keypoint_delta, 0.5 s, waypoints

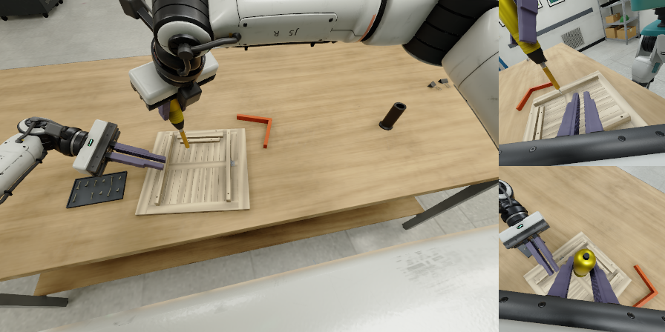R -171 303 368, -39 82 42, 73 0 68, 33. L -234 435 316, 93 36 -4, -13 21 -97, 9. Base. Head -12 55. Camera 537, 0 82 57, 100 0 0

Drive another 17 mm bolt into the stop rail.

R459530603524499524476499480 L445477498435590504458575501 B500500500
